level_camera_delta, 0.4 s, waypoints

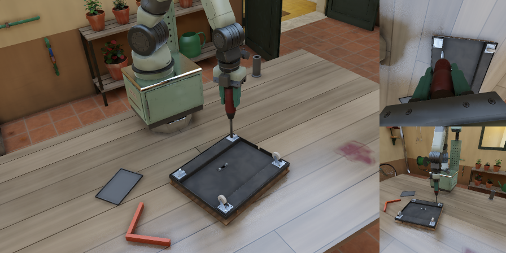R 78 648 1028, 1 100 0, 86 -1 -51, 35. Camera 869, -5 58 81, 100 9 0

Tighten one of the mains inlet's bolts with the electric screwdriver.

R478495421500500500465
